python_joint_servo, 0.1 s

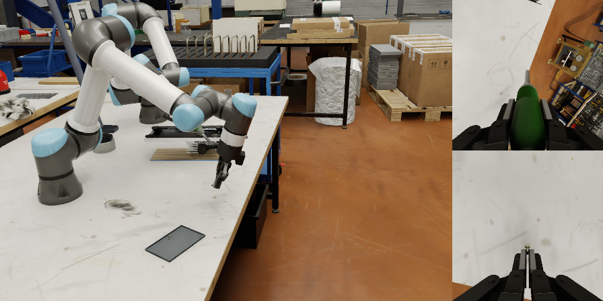R joints -8 29 91 100 93 -24, 630 -383 81, -34 -1 -94, -27 96 9, 2. L joints 54 27 97 161 118 -30, 473 -173 215, 70 -14 -70, 70 32 63, 30. Camera 982 -1584 703, -24 89 -38, 97 24 -4
right.servo_j([-0.147, 0.502, 1.589, 1.750, 1.630, -0.425])
right.gripper.move(0.002)
left.servo_j([0.936, 0.466, 1.698, 2.802, 2.068, -0.530])
left.gripper.move(0.030)

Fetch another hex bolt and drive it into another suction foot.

right.servo_j([-0.107, 0.546, 1.508, 1.672, 1.588, -0.231])
right.gripper.move(0.000)
left.servo_j([0.986, 0.548, 1.716, 3.020, 2.150, -0.597])
left.gripper.move(0.000)
